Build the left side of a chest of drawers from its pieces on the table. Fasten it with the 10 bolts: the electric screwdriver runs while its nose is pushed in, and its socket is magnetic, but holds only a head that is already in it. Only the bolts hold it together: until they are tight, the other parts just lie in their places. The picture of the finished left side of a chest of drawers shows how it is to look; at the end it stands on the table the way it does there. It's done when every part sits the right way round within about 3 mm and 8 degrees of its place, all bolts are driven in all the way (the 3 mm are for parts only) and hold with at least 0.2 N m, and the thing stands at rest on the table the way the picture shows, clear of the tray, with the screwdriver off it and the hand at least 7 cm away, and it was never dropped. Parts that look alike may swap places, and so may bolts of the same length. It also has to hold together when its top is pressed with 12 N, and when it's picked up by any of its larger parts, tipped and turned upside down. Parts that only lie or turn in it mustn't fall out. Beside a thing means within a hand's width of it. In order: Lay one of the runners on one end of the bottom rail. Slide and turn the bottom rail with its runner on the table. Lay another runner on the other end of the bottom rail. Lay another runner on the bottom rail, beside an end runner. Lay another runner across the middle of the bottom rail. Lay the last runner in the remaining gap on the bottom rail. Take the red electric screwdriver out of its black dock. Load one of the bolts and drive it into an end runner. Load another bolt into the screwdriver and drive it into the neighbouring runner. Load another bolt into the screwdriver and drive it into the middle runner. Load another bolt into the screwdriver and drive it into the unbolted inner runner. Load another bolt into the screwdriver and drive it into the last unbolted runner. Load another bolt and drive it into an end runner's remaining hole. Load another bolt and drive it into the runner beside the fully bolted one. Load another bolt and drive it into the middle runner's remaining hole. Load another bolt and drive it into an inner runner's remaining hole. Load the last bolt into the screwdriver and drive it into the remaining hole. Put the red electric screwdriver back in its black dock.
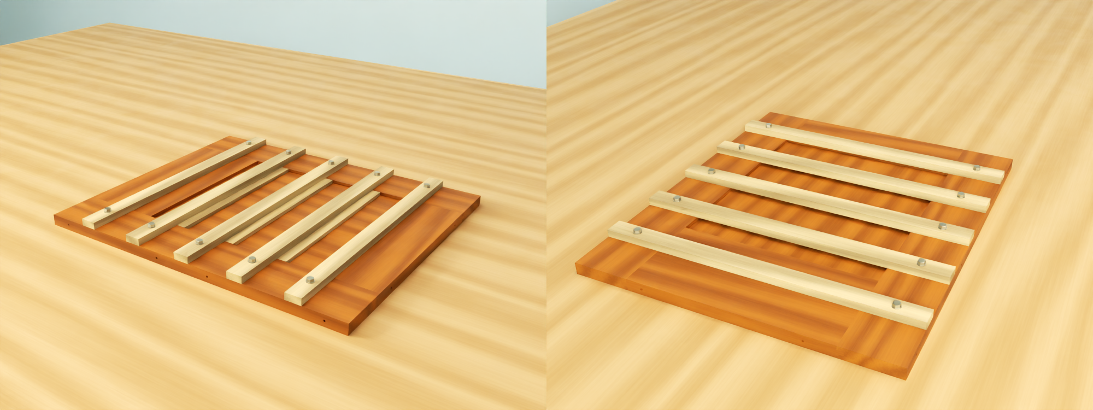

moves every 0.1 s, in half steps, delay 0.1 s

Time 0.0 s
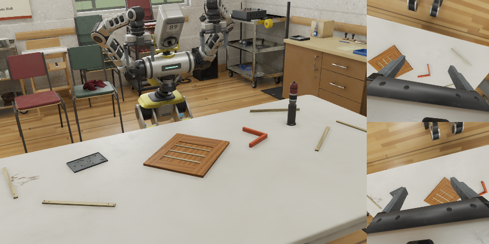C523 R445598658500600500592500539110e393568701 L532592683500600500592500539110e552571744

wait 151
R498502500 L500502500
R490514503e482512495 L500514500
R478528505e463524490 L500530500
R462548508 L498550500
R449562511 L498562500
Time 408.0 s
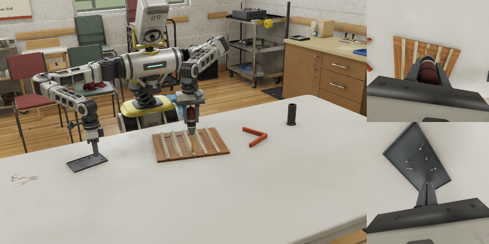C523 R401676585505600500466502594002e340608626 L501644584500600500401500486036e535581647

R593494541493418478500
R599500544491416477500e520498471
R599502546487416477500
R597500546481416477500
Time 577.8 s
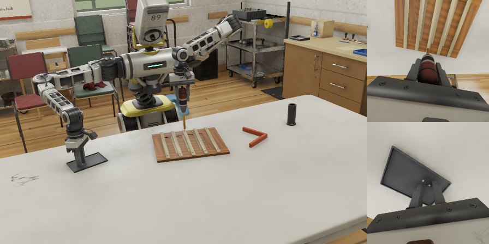C523 R385682572500600500486500401024e340609626 L492640638501600500401501486036e551563671

R500504500 L498502500
R500504500 L500502500
hold
R500504500500498500476 L500504500
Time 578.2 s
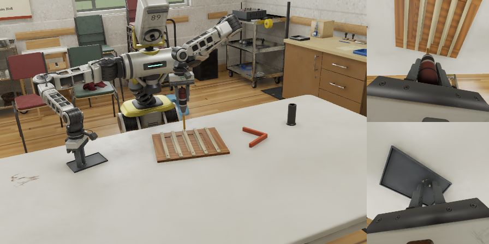C523 R385682573500600500486500401024e340609626 L492640638501600500401501486036e551563671

L500504500
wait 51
L500500500
L500498500
L500496500
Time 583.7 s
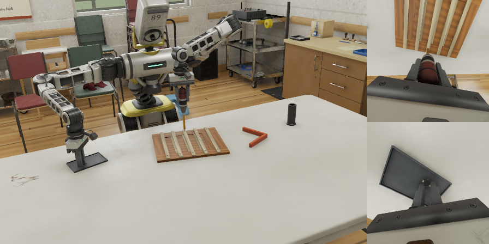C523 R385682573500600500487500401015e340610626 L492640638501600500401501486036e551563671

hold
hold
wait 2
L500500500
L498502500
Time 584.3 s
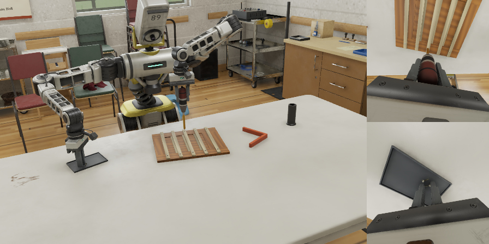C523 R385682573500600500487500401015e340610626 L492640638501600500401501486036e551563671

L498502500
L500502500
L500504498
hold
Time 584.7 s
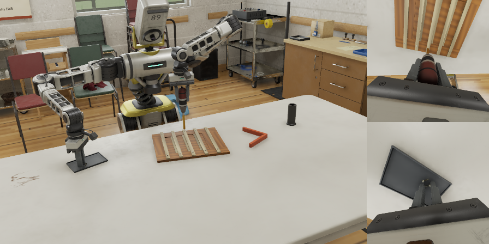C523 R385682573500600500487500401015e340609626 L492640638501600500401501486036e551563671

L500504500
hold
hold
hold
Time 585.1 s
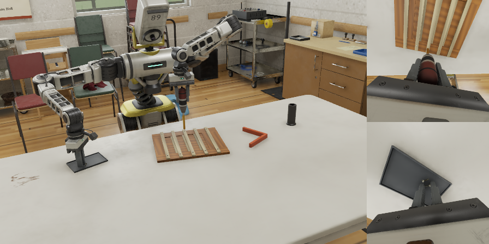C523 R385682573500600500487500401015e340610626 L492641638501600500401501486036e551563671

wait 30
L500502500
L500498498
L500496498
L498496500
hold
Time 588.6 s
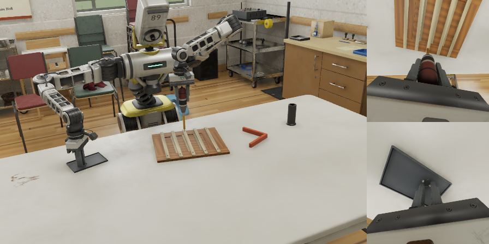C523 R385682573500600500487500401015e340610626 L492640638501600500401501486036e551563671

hold
hold
L500500498
L500502498
L500502500
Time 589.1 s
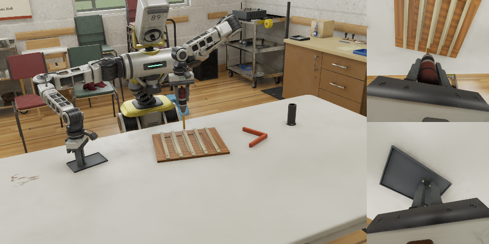C523 R385682573500600500487500401015e340610626 L491640638501600500401501486036e551563671

L500502500
L500504500
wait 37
L500500500
L500498500
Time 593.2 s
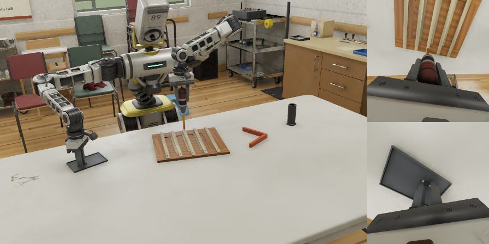C523 R385682573500600500487500401015e340610626 L491640638501600500401501486036e551563671

L500496500
L500494500
hold
L500498500
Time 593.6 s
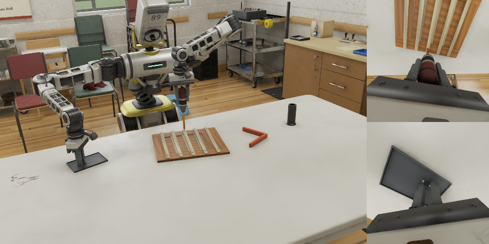C523 R385682573500600500487500401015e340610626 L492640638501600500401501486036e551563671

L500500500
hold
L500502500
hold
L500502500
L500502498
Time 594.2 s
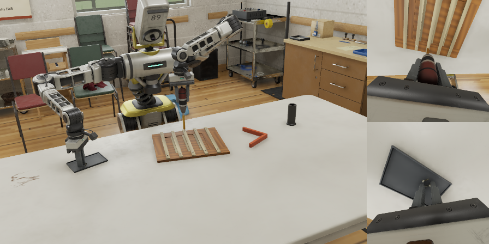C523 R385682573500600500487500401015e340610626 L492641638500600500401500486036e551563671

L500502498500500500500
hold
L500498500
hold
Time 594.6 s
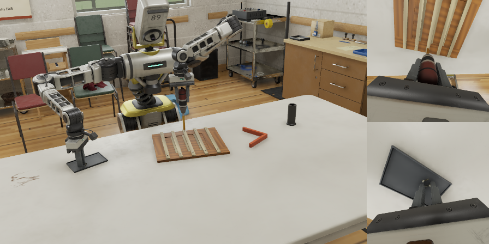C523 R385682573500600500487500401015e340610626 L492641638500600500401500486036e551564671

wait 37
R498498500 L498500500
R496488500 L498502500
R492486498 L500504500
R488496499 L500504500
R488506499 L500504500
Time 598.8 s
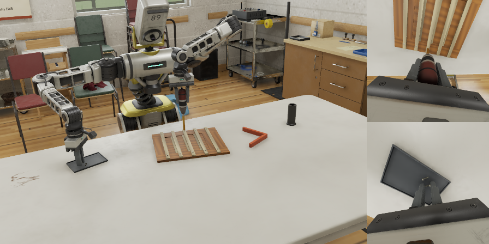C523 R383680572500600500487500401015e339609628 L492642638500600500401500486036e551564670

R494512500 L500502498
R498510500 L500502500
L502504502
R500502500500500500514 L500506502
